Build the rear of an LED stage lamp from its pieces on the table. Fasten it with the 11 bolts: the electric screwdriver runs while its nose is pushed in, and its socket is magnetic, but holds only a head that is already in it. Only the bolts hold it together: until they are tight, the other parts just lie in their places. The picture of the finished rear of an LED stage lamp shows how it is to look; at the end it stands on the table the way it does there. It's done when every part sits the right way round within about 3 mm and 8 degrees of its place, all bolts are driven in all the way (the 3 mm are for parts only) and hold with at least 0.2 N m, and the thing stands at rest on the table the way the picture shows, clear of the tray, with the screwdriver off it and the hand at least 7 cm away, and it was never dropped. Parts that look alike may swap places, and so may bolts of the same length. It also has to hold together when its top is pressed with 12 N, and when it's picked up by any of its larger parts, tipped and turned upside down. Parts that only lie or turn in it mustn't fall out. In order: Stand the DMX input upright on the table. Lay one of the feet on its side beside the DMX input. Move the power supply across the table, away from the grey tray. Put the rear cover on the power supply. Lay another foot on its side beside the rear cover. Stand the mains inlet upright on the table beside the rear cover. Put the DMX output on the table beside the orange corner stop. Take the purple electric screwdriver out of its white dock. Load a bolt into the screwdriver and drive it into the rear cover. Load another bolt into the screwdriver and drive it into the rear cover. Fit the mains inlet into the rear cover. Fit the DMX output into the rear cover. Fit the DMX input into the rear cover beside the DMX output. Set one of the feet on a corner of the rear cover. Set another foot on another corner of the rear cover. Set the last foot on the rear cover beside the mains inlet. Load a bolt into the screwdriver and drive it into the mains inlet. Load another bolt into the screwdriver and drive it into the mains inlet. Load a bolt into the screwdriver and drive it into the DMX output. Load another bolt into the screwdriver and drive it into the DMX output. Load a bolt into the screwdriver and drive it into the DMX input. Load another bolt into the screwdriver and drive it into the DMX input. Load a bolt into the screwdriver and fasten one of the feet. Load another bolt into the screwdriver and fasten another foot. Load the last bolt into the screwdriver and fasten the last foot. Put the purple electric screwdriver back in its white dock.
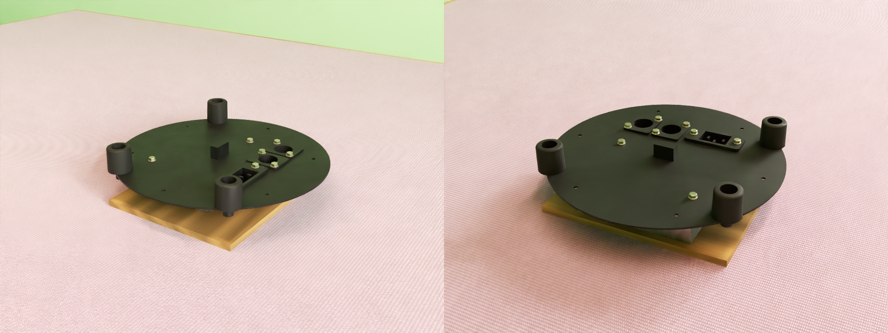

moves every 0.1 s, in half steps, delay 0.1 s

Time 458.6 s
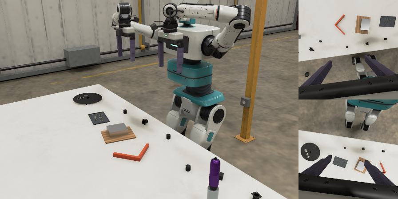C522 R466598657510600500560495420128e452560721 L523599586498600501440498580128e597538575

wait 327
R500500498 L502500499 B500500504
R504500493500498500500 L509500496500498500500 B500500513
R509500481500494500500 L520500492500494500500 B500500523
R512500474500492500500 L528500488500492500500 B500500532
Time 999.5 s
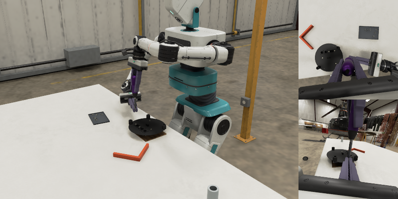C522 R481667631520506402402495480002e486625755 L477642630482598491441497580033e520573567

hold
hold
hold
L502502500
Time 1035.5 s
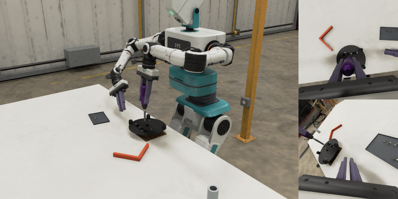C522 R455670639509570429435558549011e470602753 L493644588483598492441497581033e548576535

R456508514547548466500e469484466 L516516461
R453508516549554468500 L507520477
R450508519550558473500 L502518492
R454508520547562476500 L502512499
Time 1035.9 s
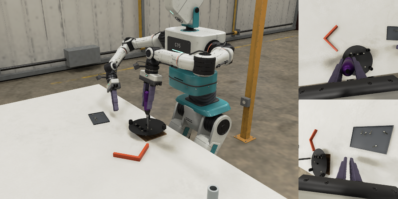C522 R444673641504588453471546584011e463600745 L495648584483598491441497580033e553579532

R453504518546564480500
R453504518544564486500
R453504518543566492500
R457504517542568496500
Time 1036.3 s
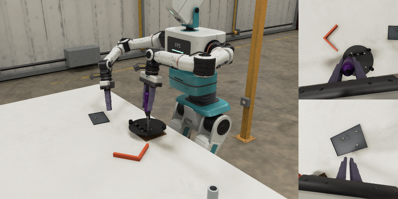C522 R431675646499599489527511596011e456599733 L495649584483598491441497580033e553579532

R463506516541568499500
R470512513532552503500
R478522507516528504500
R486526505506510501500
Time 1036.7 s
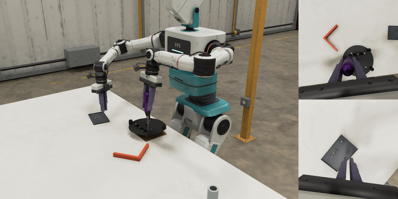C522 R424678649497600508556494583011e452600721 L495649584483598491441497580033e553579532

R495524503502502500500
R499514498
R500506498
hold
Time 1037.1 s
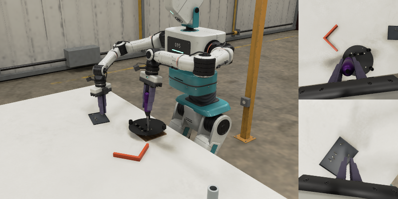C522 R423682649497600509557494582011e452601719 L495649584483598491441497580033e554579532

hold
hold
hold
hold
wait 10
